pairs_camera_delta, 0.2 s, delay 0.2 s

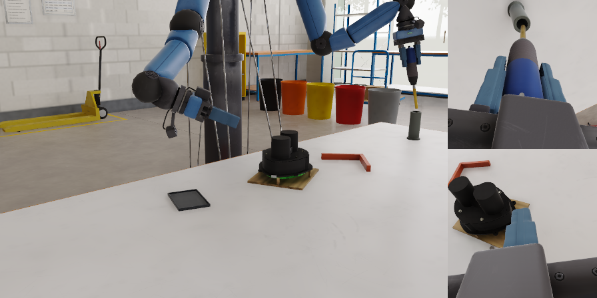R 23 -69 1055, 92 35 17, 8 26 -96, 0. L 698 -322 1586, 19 97 16, 97 -17 -14, 39. Base. Camera 389, -1 -97 -25

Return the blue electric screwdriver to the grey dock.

R: position x=+0 y=+0 z=+0 rotation rx=+0.1 ry=-0.2 rz=+0.1 | L: position x=+13 y=+19 z=-2 rotation rx=+1.9 ry=-1.4 rz=+4.1 grip=-39 | base forward=+0 left=+0 turn_left=+0.0
